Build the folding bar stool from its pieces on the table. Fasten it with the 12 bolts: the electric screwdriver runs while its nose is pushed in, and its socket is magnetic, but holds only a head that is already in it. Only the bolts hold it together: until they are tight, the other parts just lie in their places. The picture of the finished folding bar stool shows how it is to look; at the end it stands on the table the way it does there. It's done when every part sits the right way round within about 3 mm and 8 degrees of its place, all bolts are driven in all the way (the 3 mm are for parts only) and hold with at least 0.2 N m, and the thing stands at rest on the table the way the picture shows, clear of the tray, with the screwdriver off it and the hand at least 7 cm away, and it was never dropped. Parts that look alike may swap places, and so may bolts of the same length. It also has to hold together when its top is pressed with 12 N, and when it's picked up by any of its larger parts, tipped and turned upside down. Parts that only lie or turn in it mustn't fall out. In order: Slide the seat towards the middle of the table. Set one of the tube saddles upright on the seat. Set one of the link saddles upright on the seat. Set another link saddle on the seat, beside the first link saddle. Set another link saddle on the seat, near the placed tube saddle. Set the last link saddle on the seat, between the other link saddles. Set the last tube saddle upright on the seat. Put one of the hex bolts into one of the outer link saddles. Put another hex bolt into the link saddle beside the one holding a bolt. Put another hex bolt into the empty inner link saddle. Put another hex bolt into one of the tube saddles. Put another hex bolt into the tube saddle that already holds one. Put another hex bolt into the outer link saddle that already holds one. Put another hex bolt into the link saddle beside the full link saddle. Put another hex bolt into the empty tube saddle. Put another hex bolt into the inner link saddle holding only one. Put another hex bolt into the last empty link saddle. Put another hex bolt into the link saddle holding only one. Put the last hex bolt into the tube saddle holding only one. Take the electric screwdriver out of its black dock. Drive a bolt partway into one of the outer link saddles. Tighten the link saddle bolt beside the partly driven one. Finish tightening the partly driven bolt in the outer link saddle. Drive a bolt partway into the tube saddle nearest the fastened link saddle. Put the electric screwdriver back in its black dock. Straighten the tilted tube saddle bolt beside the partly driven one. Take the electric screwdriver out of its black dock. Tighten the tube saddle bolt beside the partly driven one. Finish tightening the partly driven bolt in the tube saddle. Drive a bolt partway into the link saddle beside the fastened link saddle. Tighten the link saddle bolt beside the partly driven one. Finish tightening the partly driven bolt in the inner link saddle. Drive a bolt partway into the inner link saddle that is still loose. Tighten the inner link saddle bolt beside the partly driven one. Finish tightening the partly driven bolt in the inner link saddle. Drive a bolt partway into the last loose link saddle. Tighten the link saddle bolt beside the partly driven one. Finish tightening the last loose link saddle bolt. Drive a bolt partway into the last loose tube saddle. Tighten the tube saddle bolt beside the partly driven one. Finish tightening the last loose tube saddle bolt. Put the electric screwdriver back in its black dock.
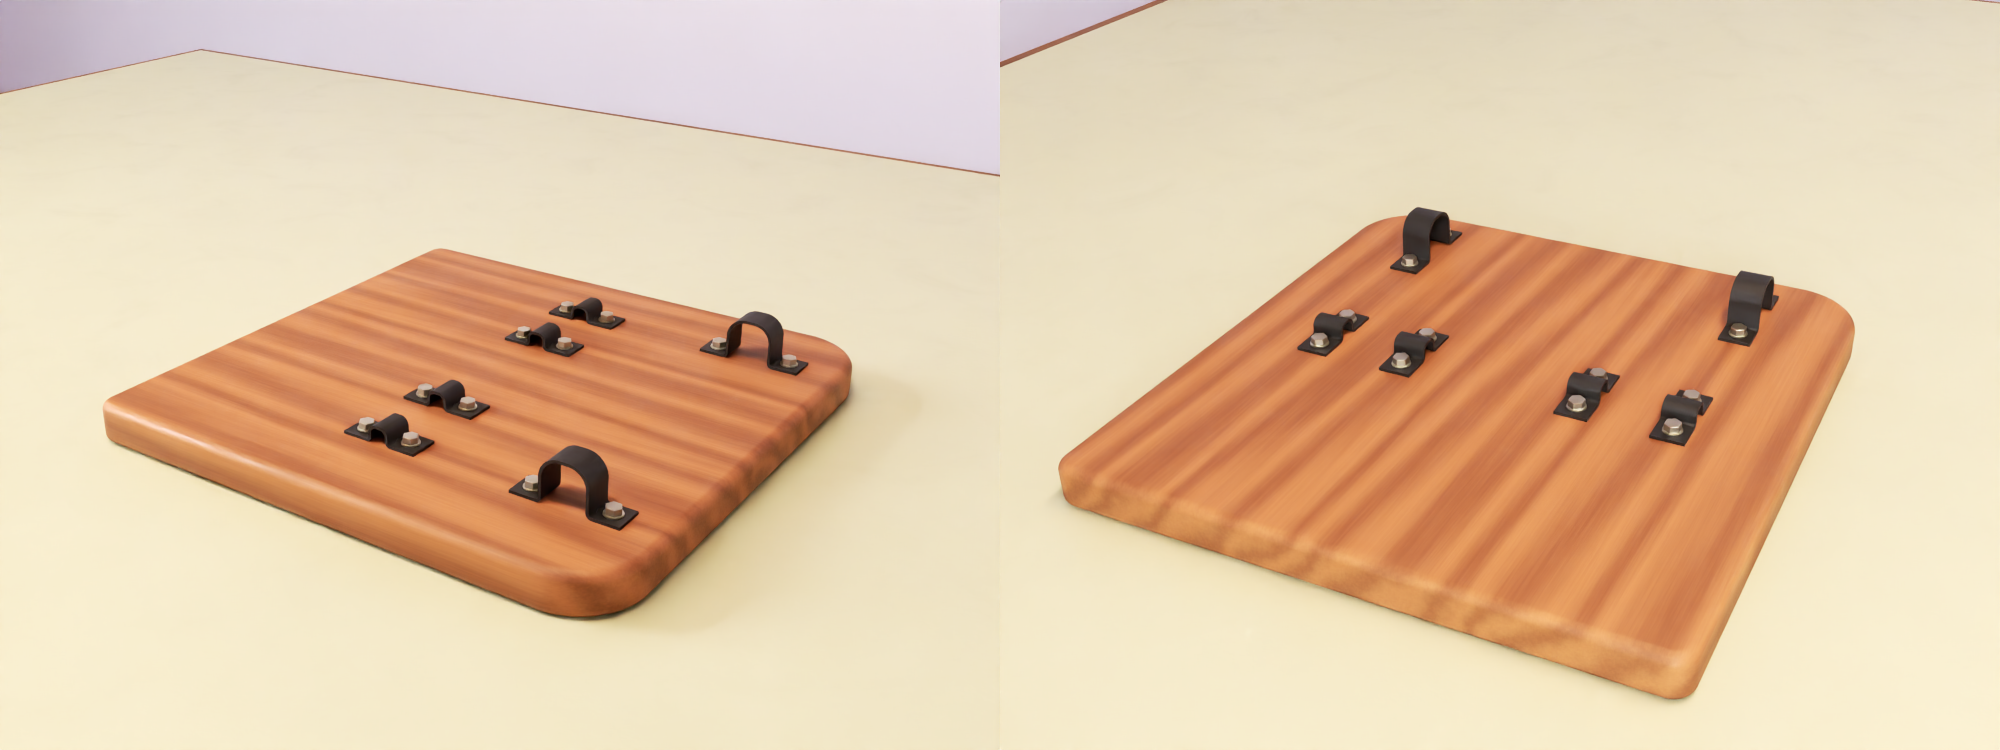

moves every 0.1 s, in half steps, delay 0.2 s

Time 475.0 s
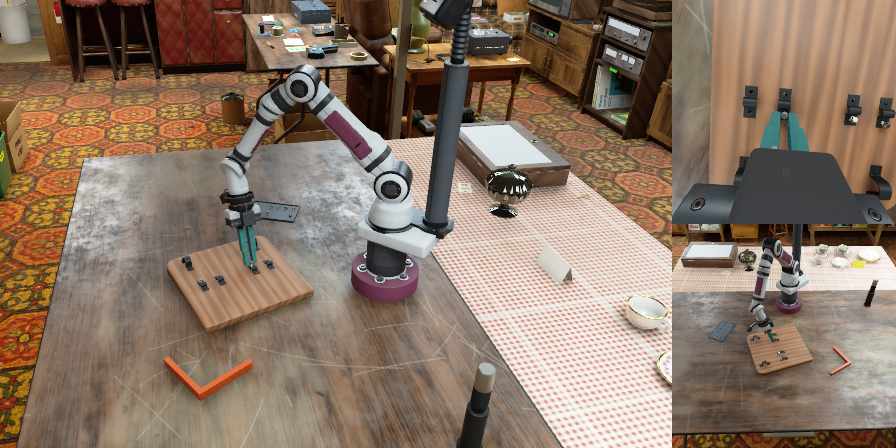C532 R449730564514596475415499447008

hold
hold
hold
hold
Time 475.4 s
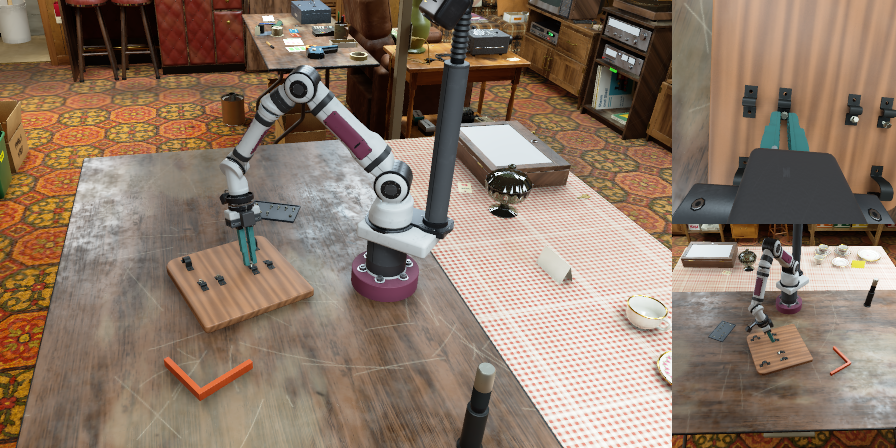C532 R449730564514596474415498447008

hold
R502506500
hold
hold
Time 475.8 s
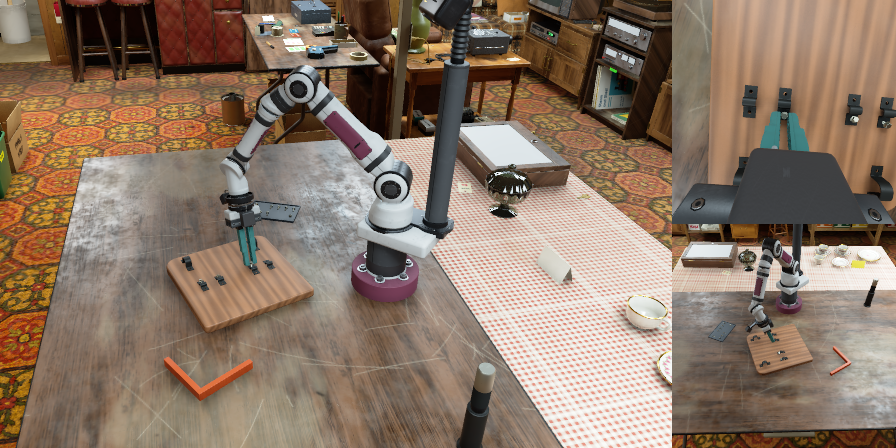C532 R449730564514596474415498447008

hold
hold
hold
hold
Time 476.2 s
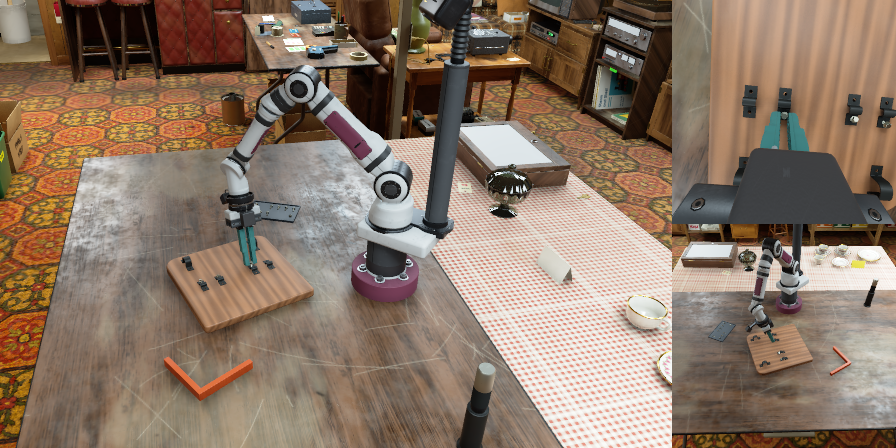C532 R449730564514596474415498447008

R502504500
R504504501
R504502499
hold
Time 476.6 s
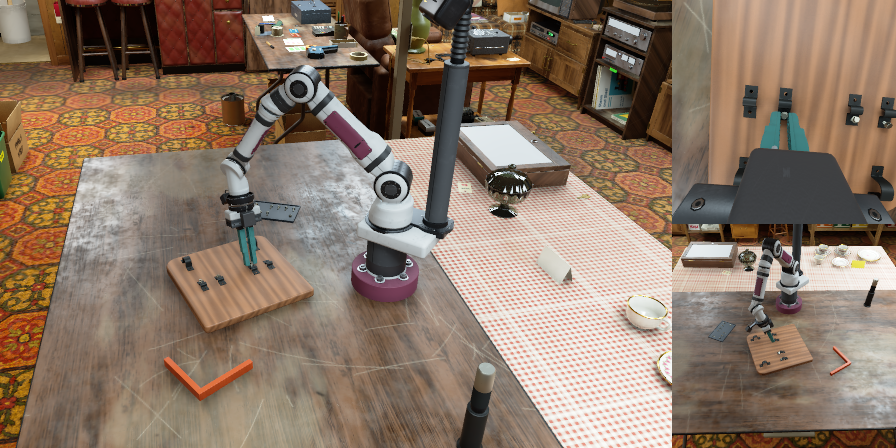C532 R449730564514596475415498447008

hold
hold
hold
hold
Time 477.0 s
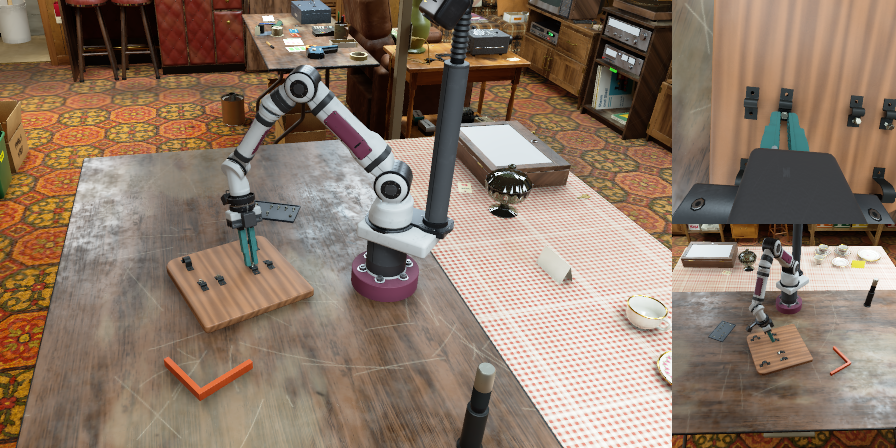C532 R450730564514596475415499447008

hold
R498504502
R496508501
R496508501
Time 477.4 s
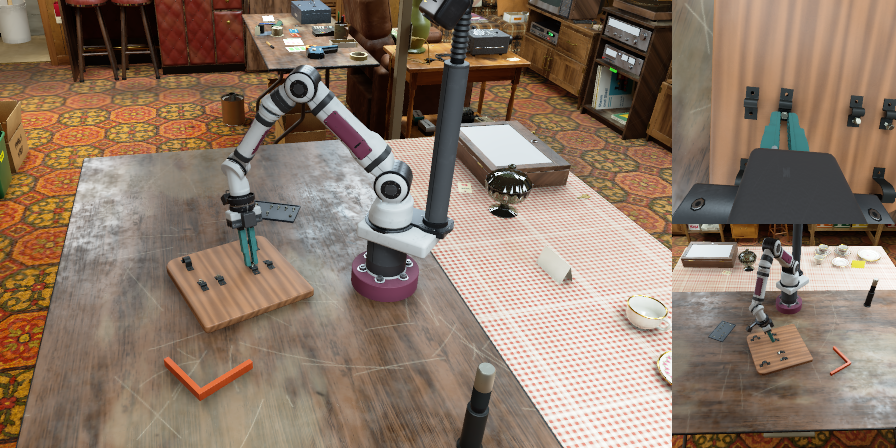C532 R450730564514596475415499447008

R498504500
hold
hold
hold
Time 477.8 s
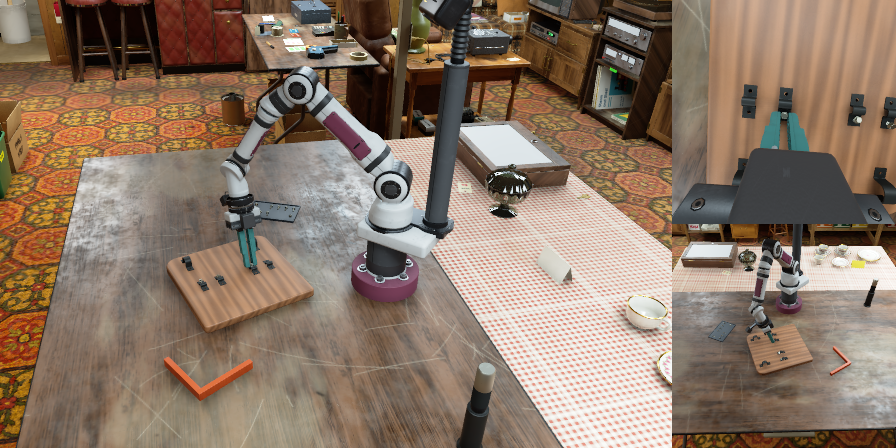C532 R449731564514596475415499447008

hold
hold
R500502500500500502514
R500502500500500502505
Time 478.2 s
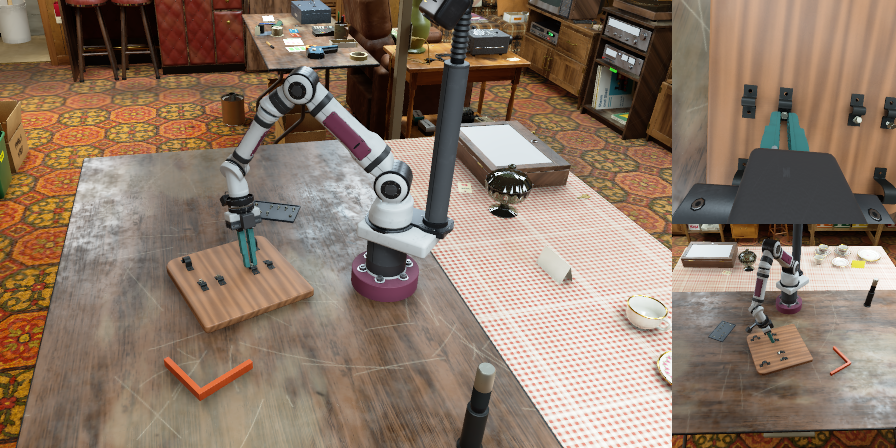C532 R449731564514596475415499447008

hold
hold
hold
hold
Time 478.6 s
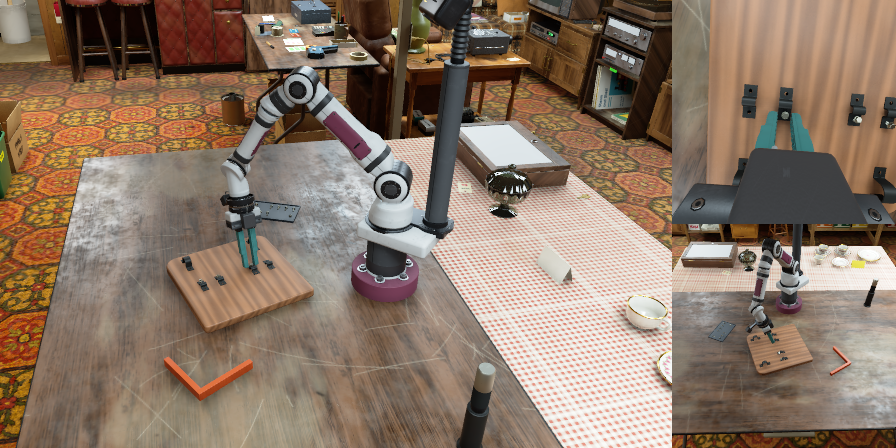C532 R449731564513596475415498447014

hold
hold
hold
hold
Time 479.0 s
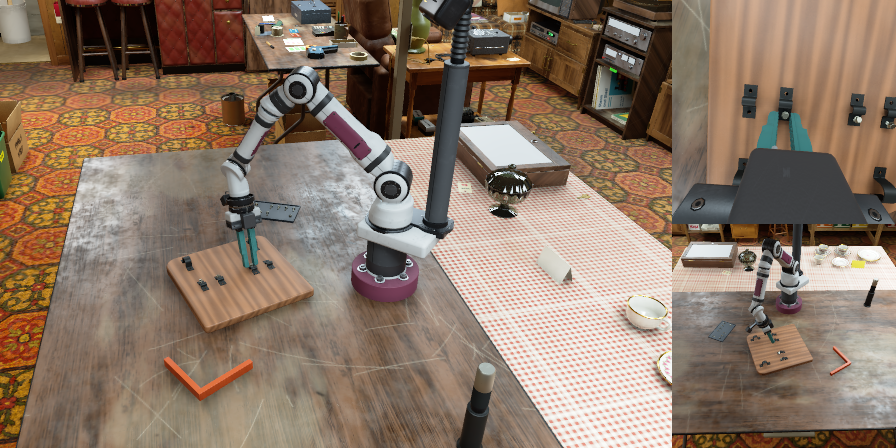C532 R449731564514596475415498447013

hold
hold
hold
hold
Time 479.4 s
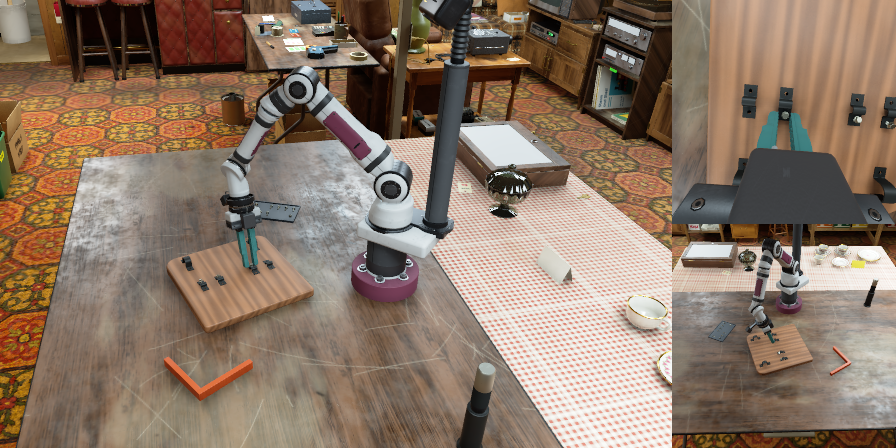C532 R449731564514596475415498447013

hold
hold
hold
hold
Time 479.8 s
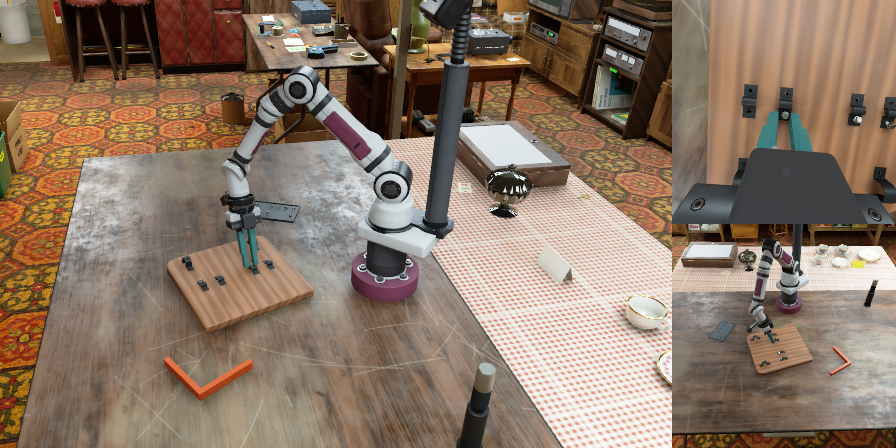C532 R449731564514596475415498447013

hold
hold
hold
hold
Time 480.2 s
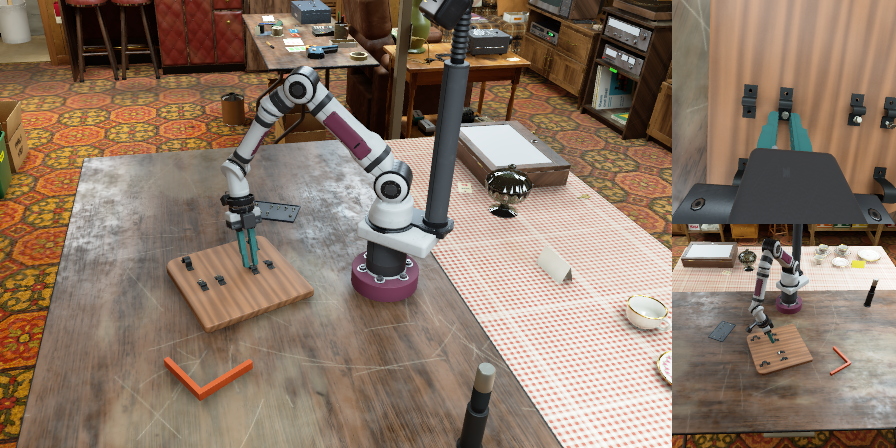C532 R449731564514596475415498447013

hold
hold
hold
hold
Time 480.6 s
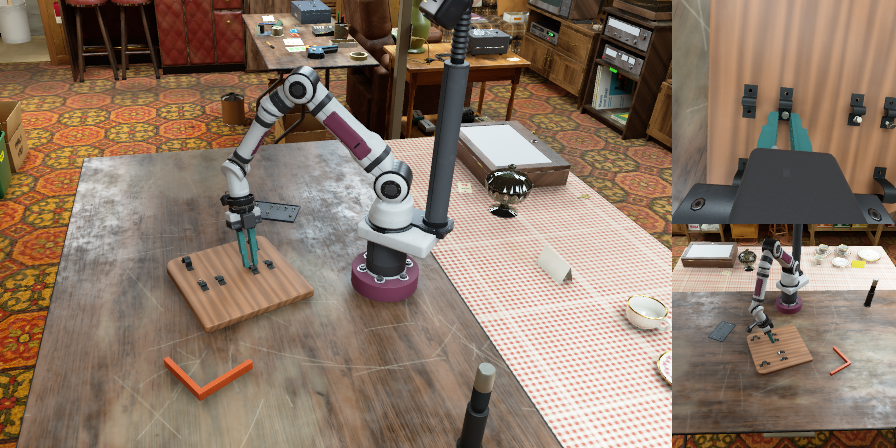C532 R449731564514596475415498447013

hold
hold
hold
hold
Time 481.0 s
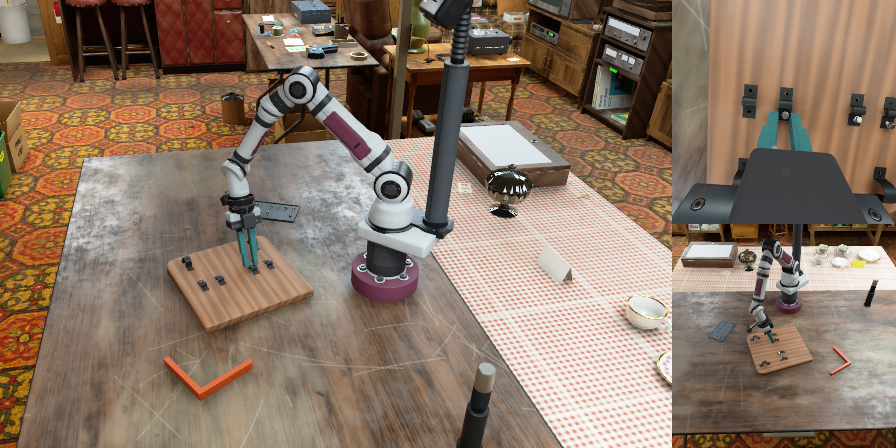C532 R449731564514596475415498447013

hold
hold
hold
hold
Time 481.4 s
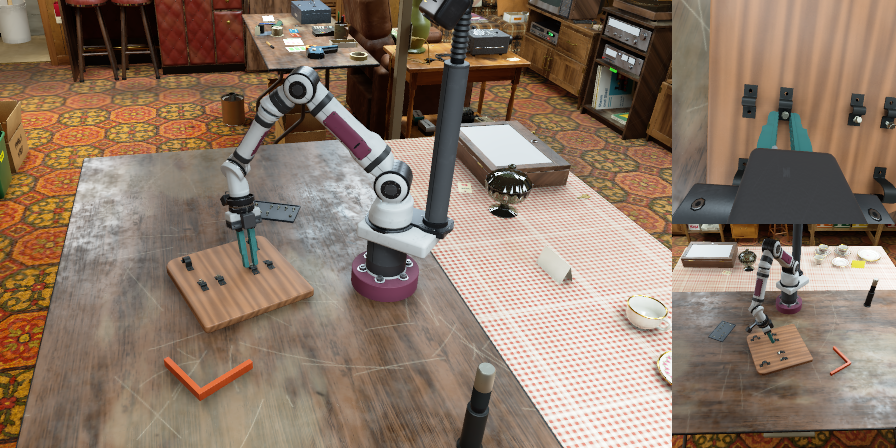C532 R449731564514596475415498447013

hold
hold
hold
hold
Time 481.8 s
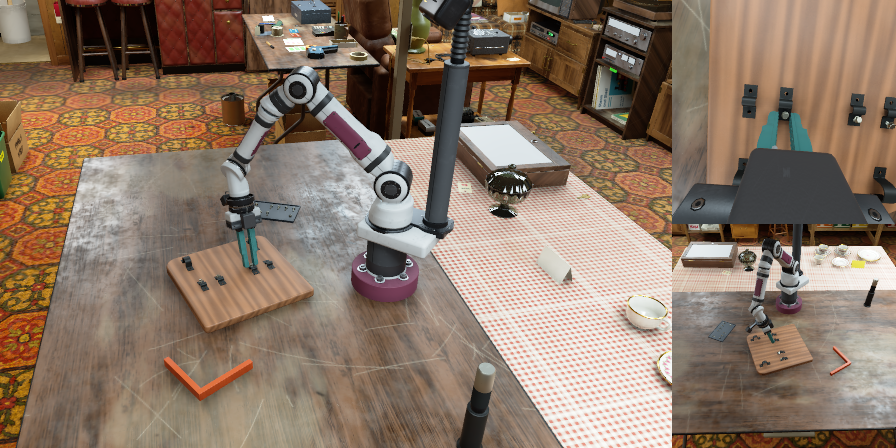C532 R449731564514596475415498447013

hold
hold
hold
hold
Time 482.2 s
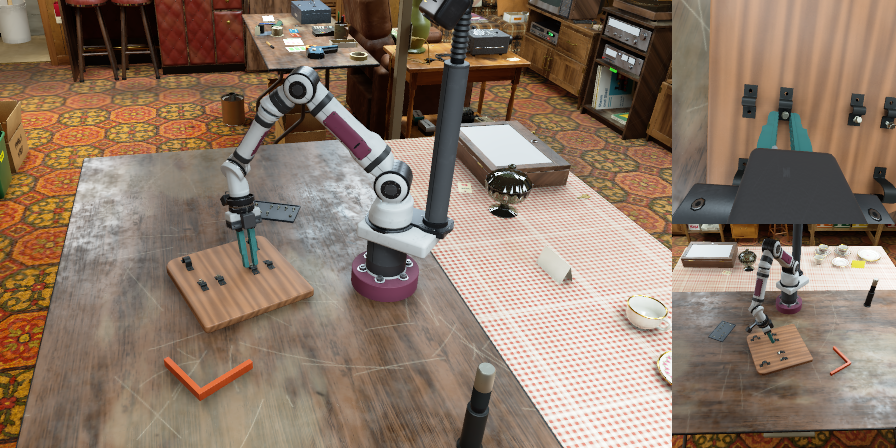C532 R449731564514596475415498447013

hold
hold
hold
hold
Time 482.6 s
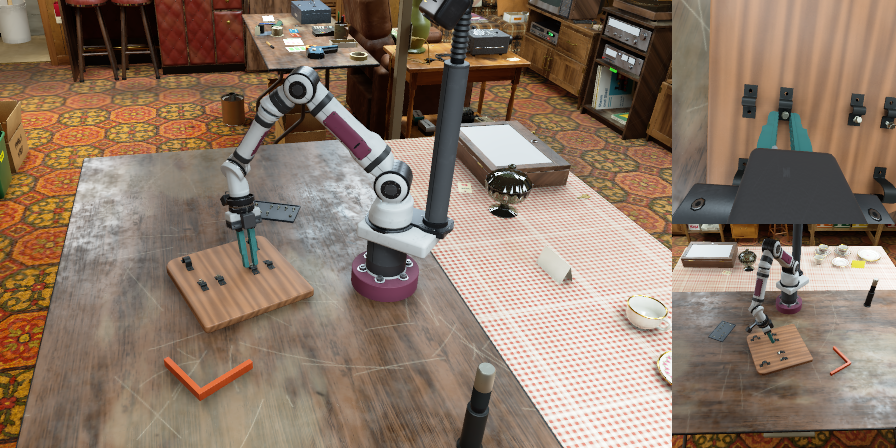C532 R449731564514596475415498447013

hold
hold
hold
hold
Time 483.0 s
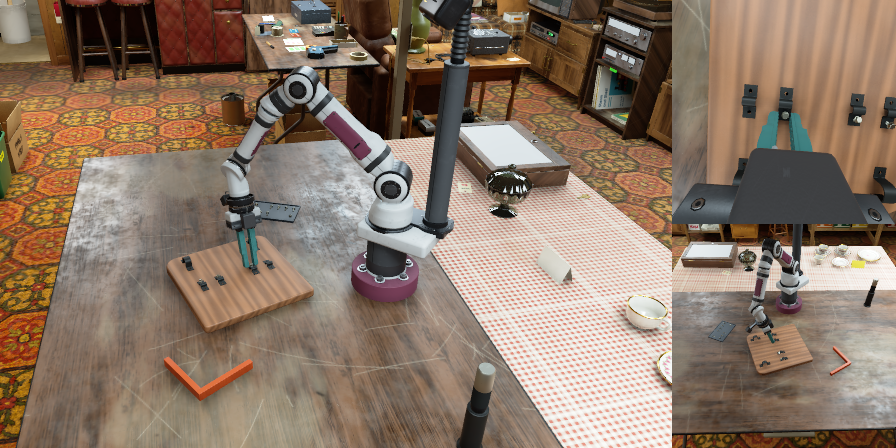C532 R449731564514596475415498447013

hold
hold
hold
hold
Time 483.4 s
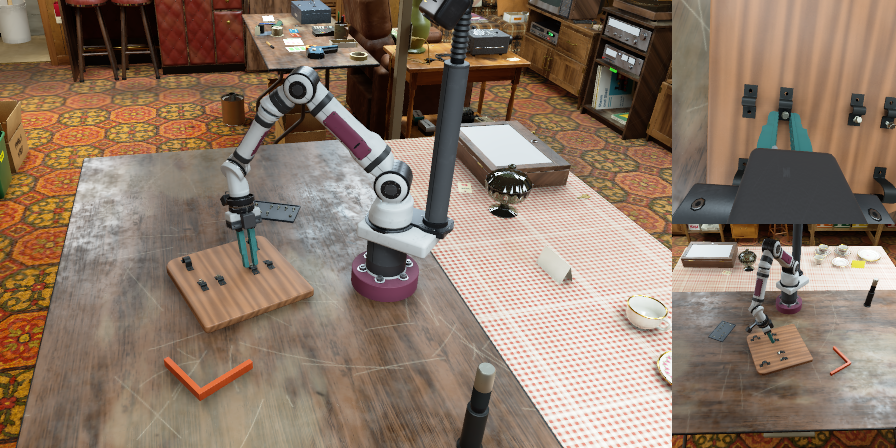C532 R449731564514596475415498447013

R498500500
R498492500
R500480502
R502466511505504497500
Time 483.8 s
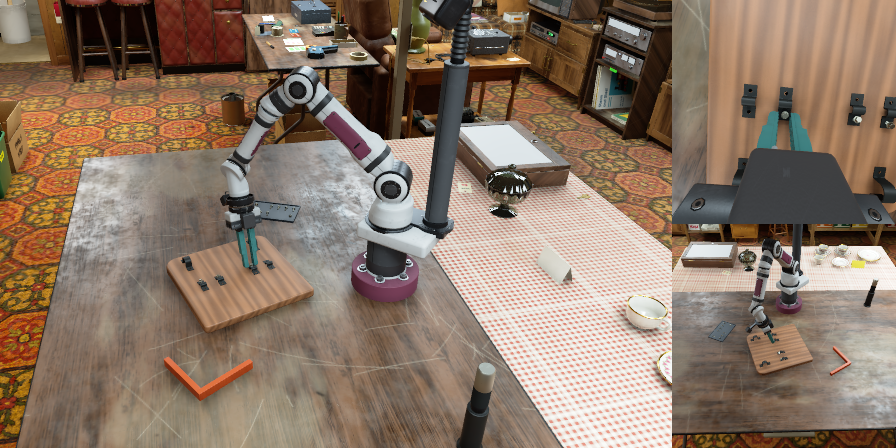C532 R449731564514596475415498447013

R505456522510506494503
R522460542523514489500
R541470564536522483500
R552480581547526482497
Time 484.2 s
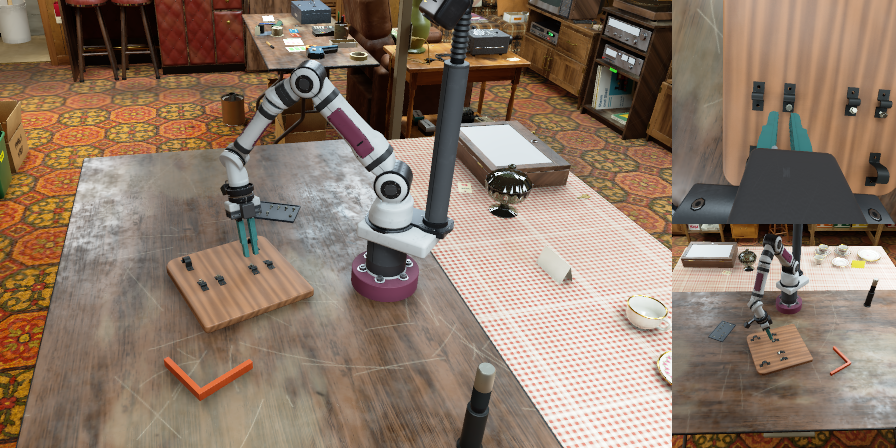C532 R450724568515597479413503450013

R556484590553528481500
R553484594557530484500
R549482593560530489500
R545480592561526493500
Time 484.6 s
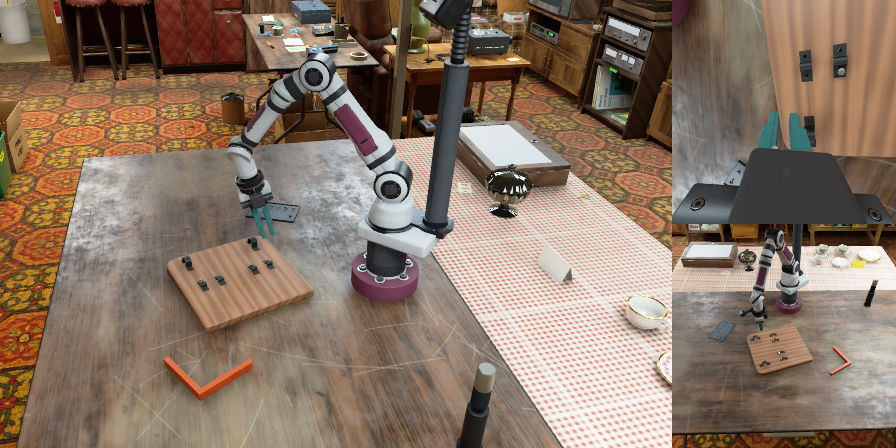C532 R461719585525597508407526473012

R542480589562522495500
R535484585562520499500
R527490584562516505500
R519498580559510509500
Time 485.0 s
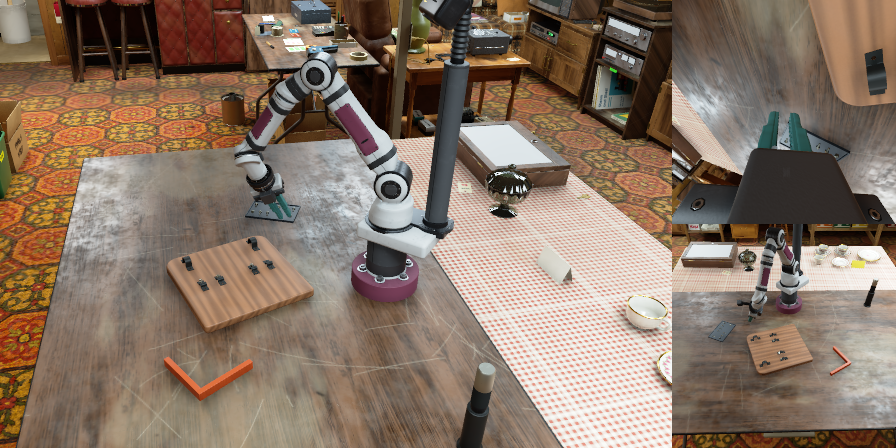C532 R470715604533585541406534505012

R511506570555504512500
R497518561550498517500
R487532550544492522500
R479548538534488522500
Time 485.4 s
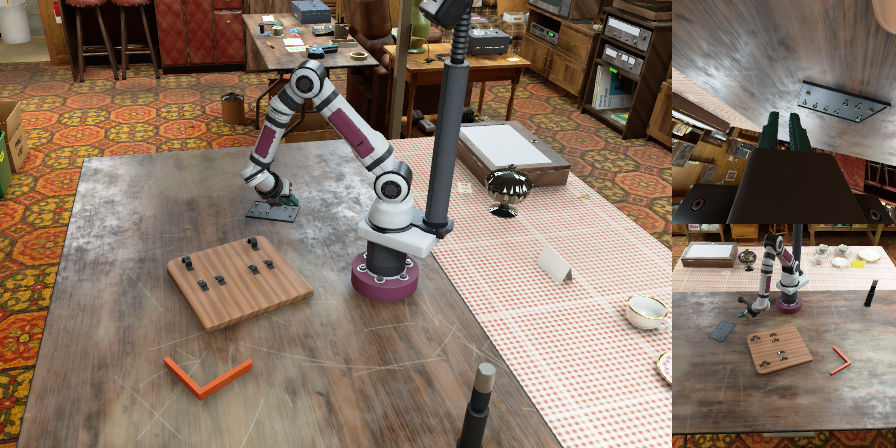C532 R473715620531566569405521523012

R476560527524486522500
R483558521513490515500
R494550517505494507500
R499532512
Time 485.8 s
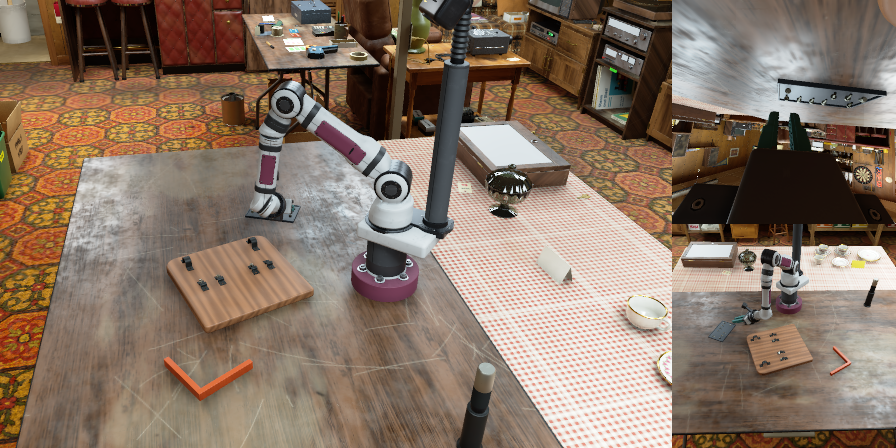C532 R469725628516553583402501518012

hold
hold
hold
hold
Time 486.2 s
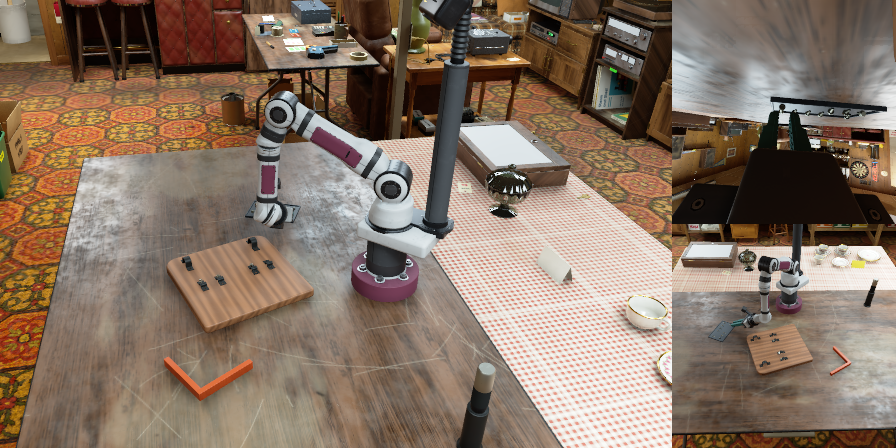C532 R469730630514552584401499517012

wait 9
R500502500
R502504509500510500500
R504506517500522500500
R505508522500530500500
R506510520500534500500
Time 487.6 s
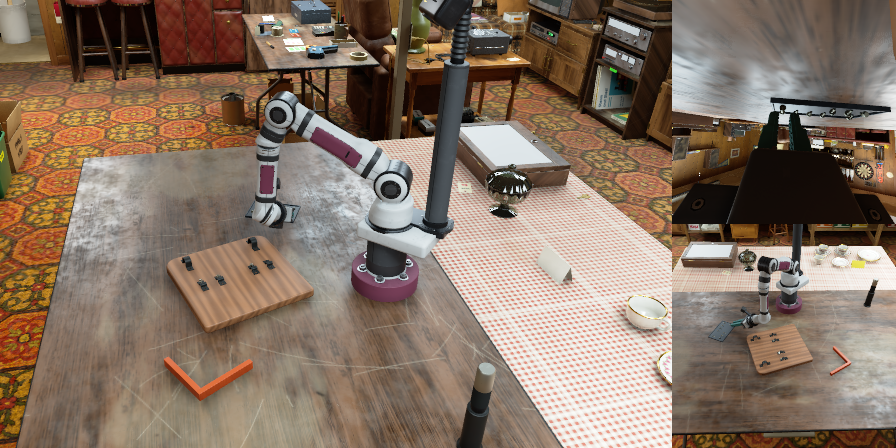C532 R469731631518552583402499522012

R506510518500526500500
R505510515500514500500
hold
hold
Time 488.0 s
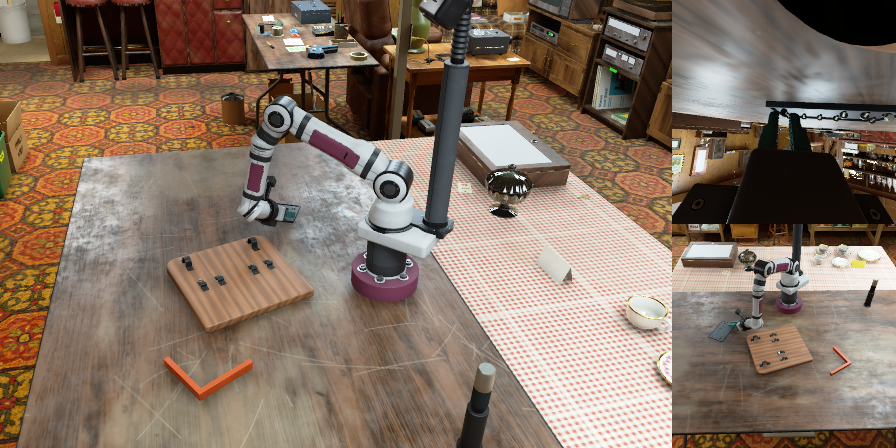C532 R471733635535552578409500541012

R497500503502500500500
R493500505
R493500505500500500500
hold
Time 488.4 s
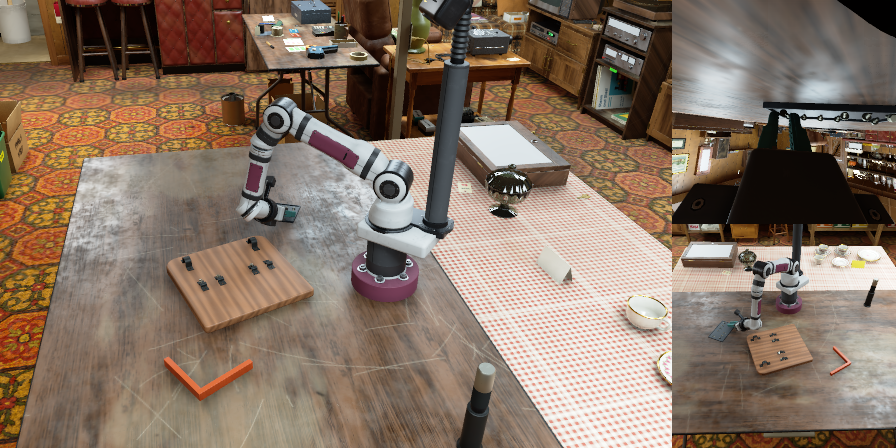C532 R470733636536552578409499542013

R498506500
R500510500
R500508500
hold
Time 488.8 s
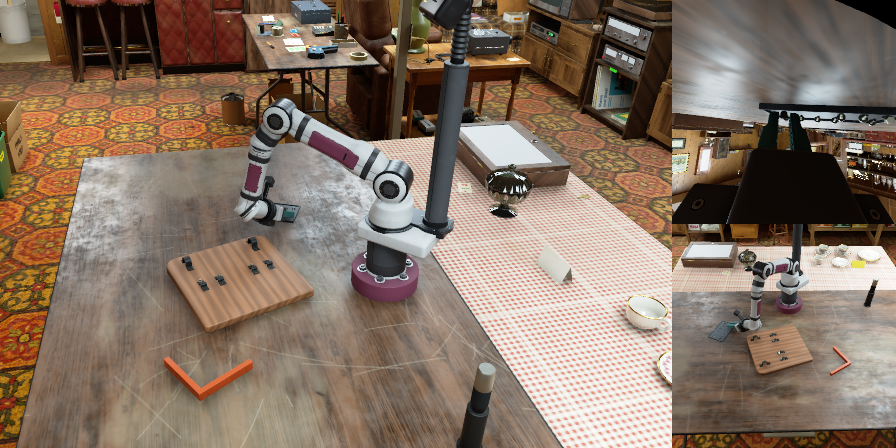C532 R470734636536552578409499542012

hold
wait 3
R500506500498500502488
hold
hold
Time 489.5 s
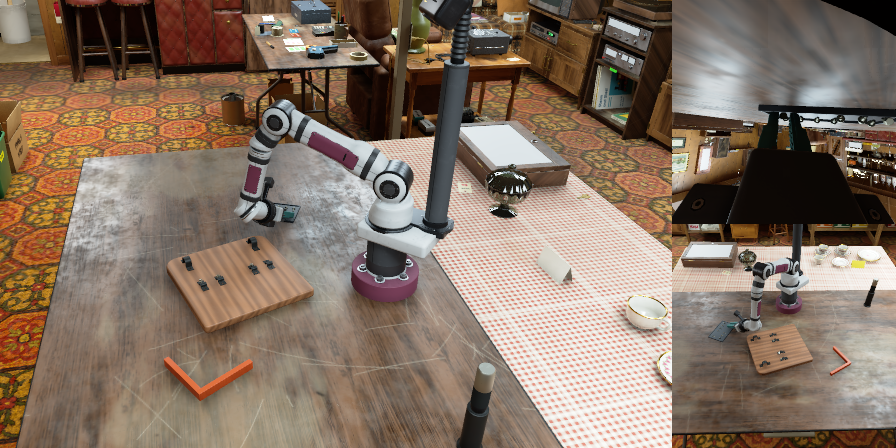C532 R469734636536551578409499542012

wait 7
R500502500
R500494500
R500486500
R500480500
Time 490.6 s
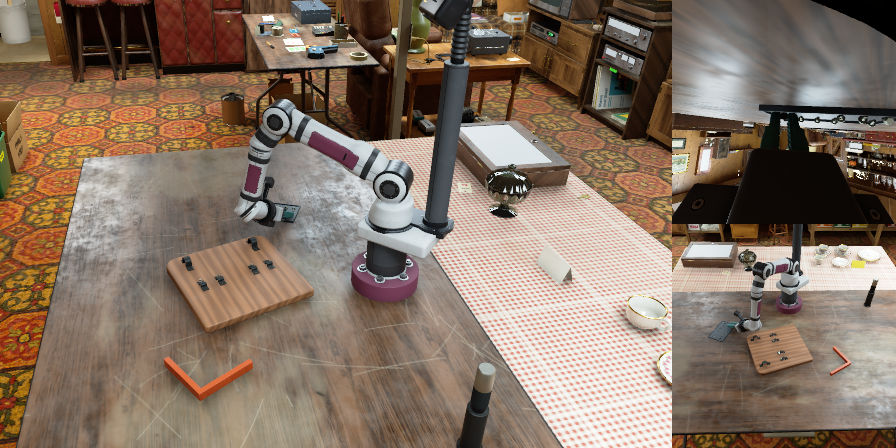C532 R470734636536552578409499542008

R502484500
hold
hold
R500498500
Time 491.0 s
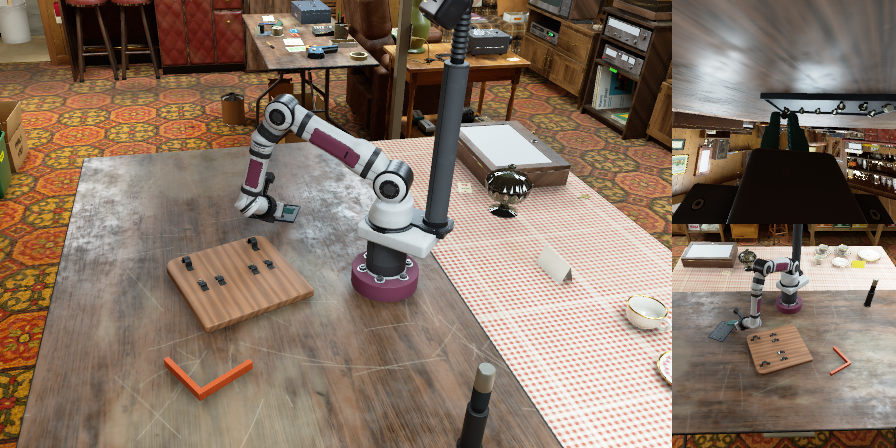C532 R470731636535552577409499542008

hold
R500500500
hold
hold
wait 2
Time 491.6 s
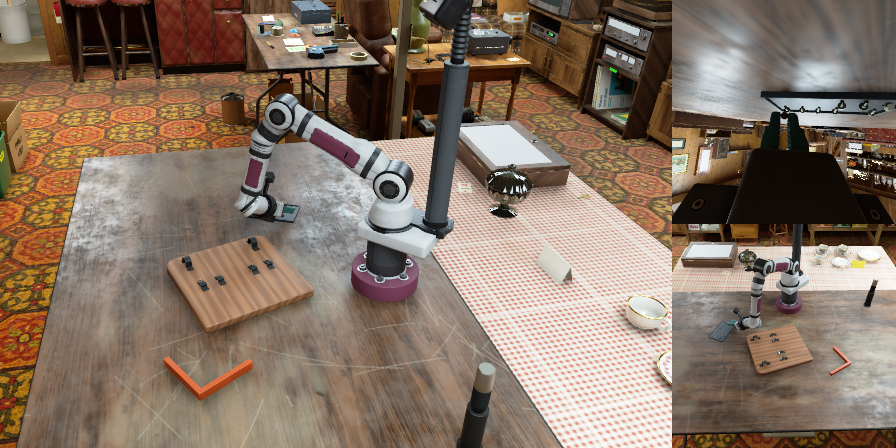C532 R470730636536552577409499542008

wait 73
R500492500
R500482500
R498468500
R493456496498502498500
R478450487491504496500
R462448475481506494500
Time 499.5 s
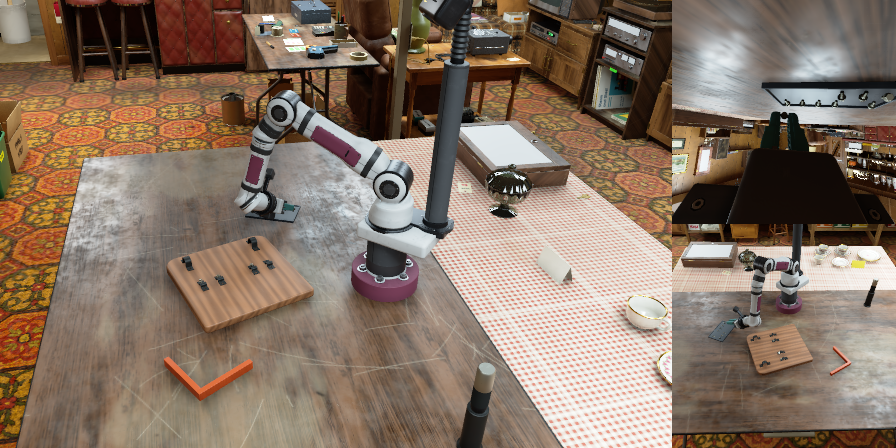C532 R470727636535553577409499542008

R448458464469506493500
R438470454460502493500
R428484445454496494500
R422494438449490497500
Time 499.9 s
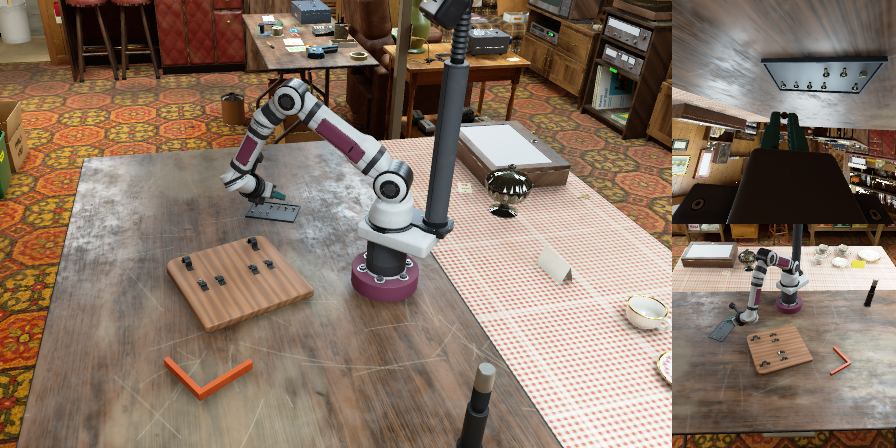C532 R463716631540561569411509545008

R420502433449484501500
R417506429448480503500
R420510427450476505500
R423514424449474507500
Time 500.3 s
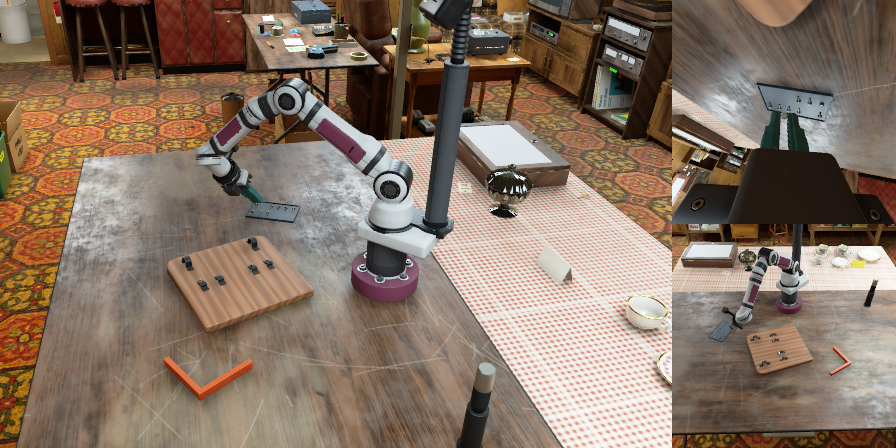C532 R447714618539579547409525533008

R423516424451470510500
R423514424450468512500
R425510420452466514500
R428508417451464516500
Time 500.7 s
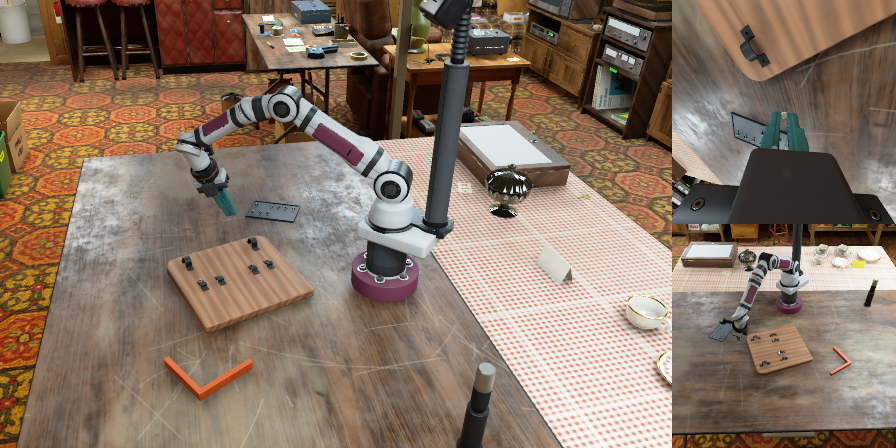C532 R430717603530593523405530505008

R431508415453464518500
R435508414455462521500
R442514418459464520500
R453524426463468519500
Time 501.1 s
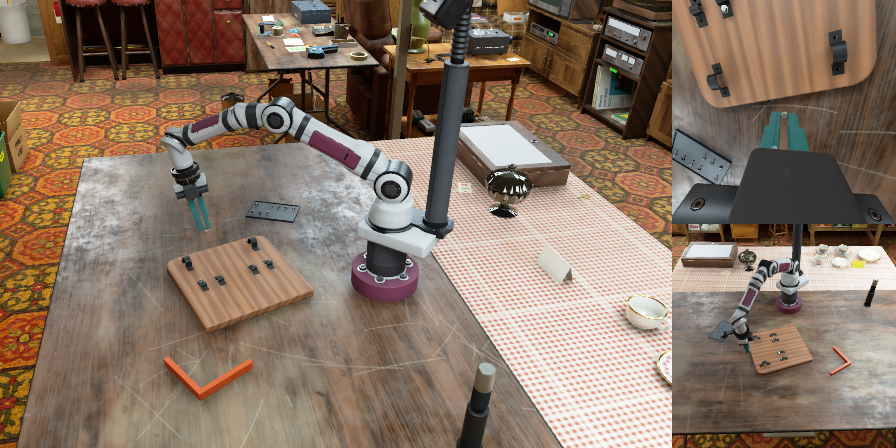C532 R415719585519598496405517472008

R470534448475478513500
R485540474486490507500
R496532491
hold
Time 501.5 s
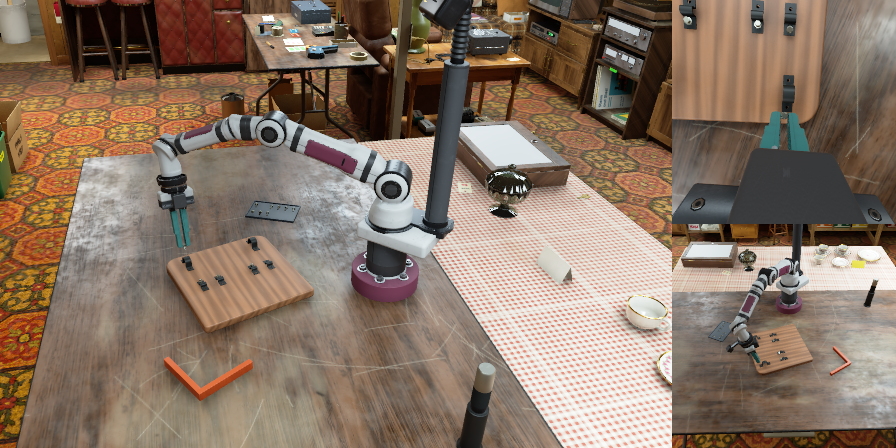C532 R405723570511596475414497449008

hold
R500500500500500500500
hold
hold
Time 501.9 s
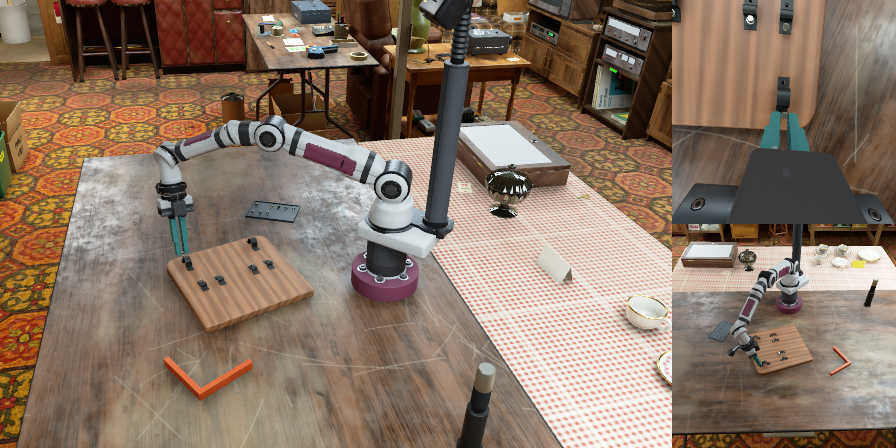C532 R405727569510596473414494449008

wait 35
R500506500
R500514502
R500512502
R500506500
hold
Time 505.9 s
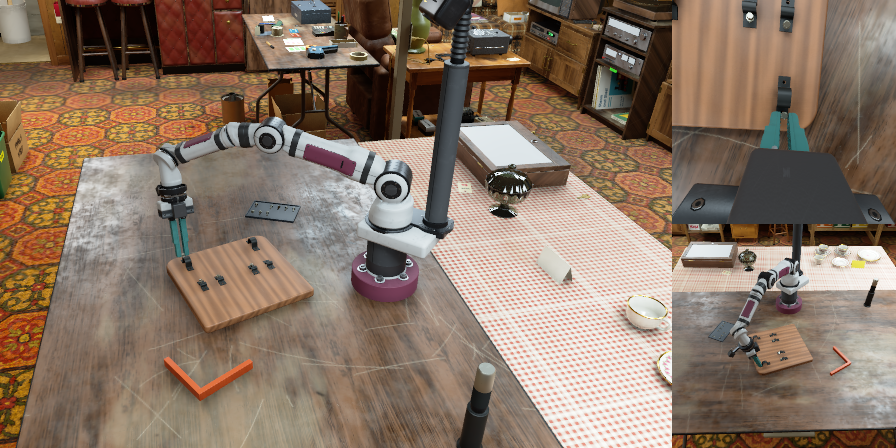C532 R405729569510596473414495449008

hold
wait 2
R502500500
R504500501
hold
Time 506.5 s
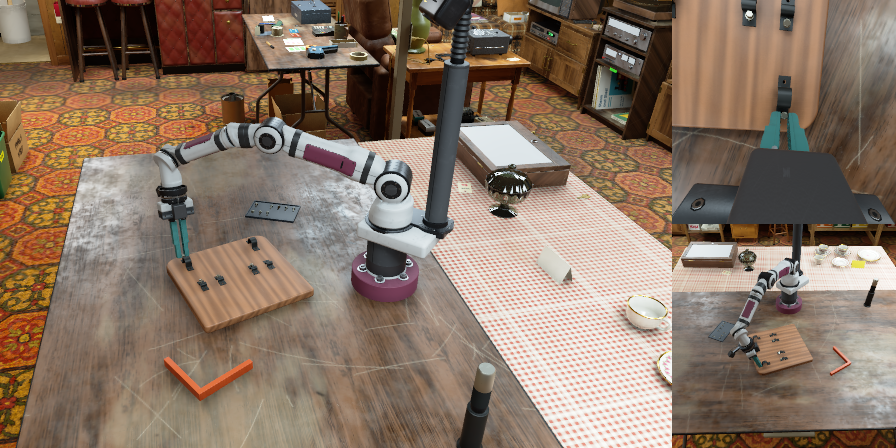C532 R405729569510596473414494449008

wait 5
R500502500
R500506498
hold
R500502500
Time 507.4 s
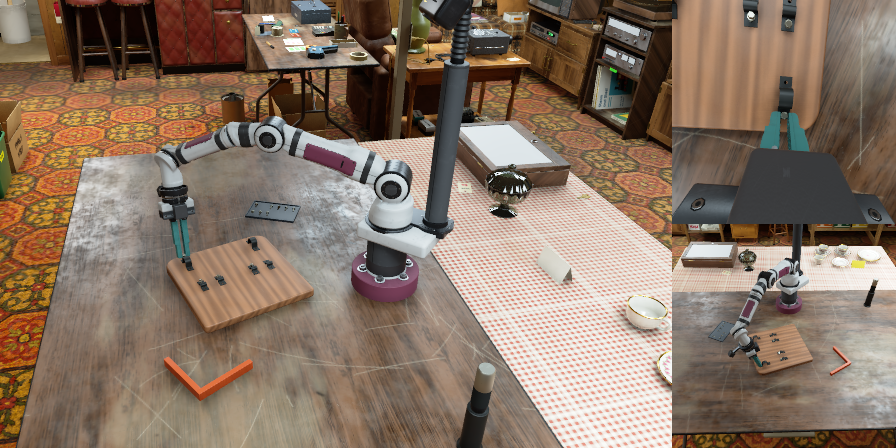C532 R405729569510596473414494449008

hold
hold
hold
hold
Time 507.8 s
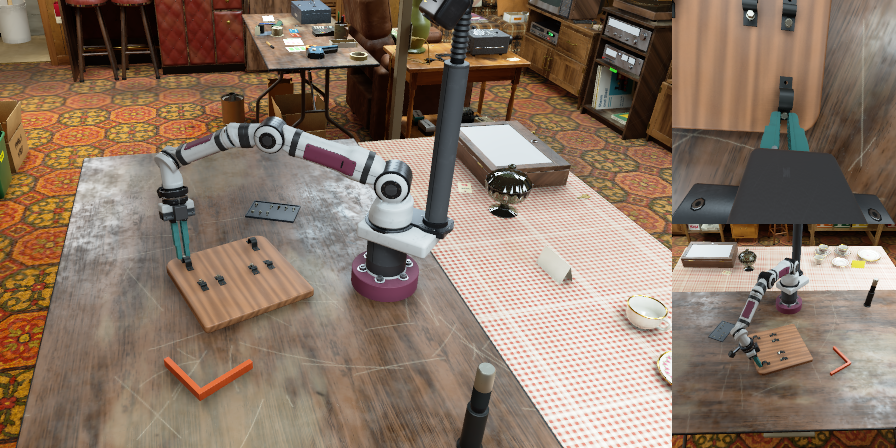C532 R405730569510596473414494449008

R500502500
R500504500
R500506502
hold
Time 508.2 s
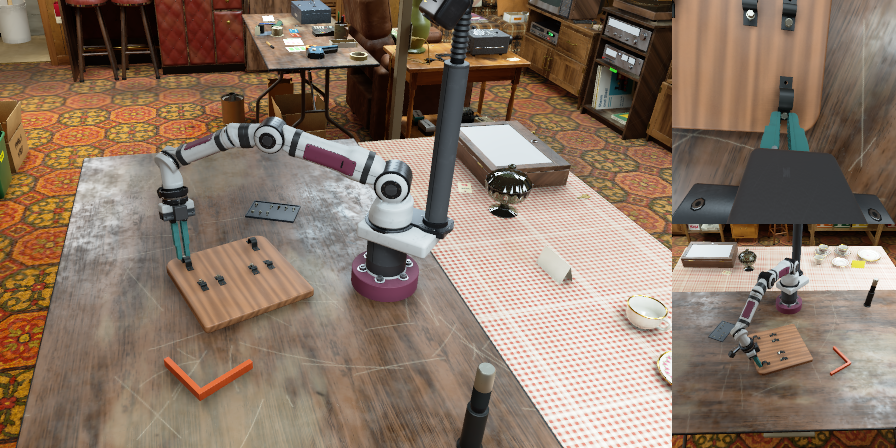C532 R405730569510596473414494449008

R500502500
hold
hold
hold
